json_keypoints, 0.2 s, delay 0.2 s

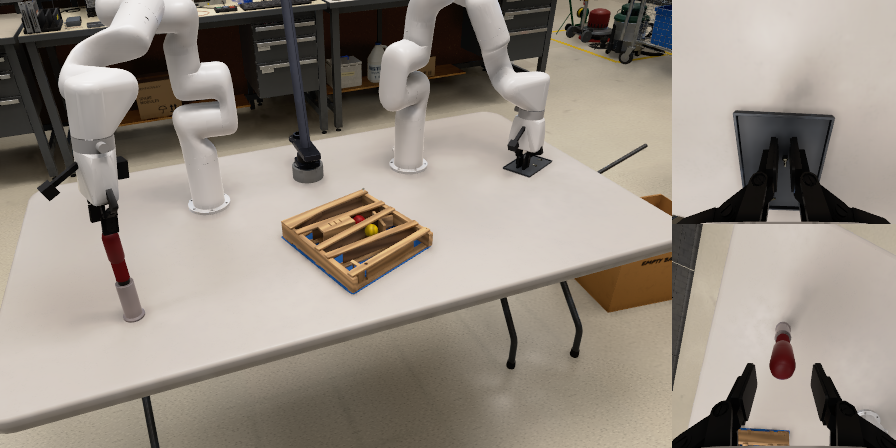R 501 -566 261, 5 -13 -99, -93 -37 0, 58. L 224 657 29, 2 -3 -100, -88 -48 0, 12. Camera 1566 -414 833, -81 26 -53, 33 94 -4
{"right": {"points": [495.2, -550.3, 380.1, 537.3, -551.9, 261.1, 464.8, -580.9, 261.5]}, "left": {"points": [221.7, 660.7, 148.5, 210.0, 649.7, 28.6, 238.1, 664.9, 28.7]}}

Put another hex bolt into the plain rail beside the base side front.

{"right": {"points": [495.3, -550.1, 380.1, 537.4, -551.8, 261.2, 464.9, -580.8, 261.6]}, "left": {"points": [221.4, 660.6, 147.5, 214.9, 652.4, 27.6, 232.5, 661.9, 27.6]}}
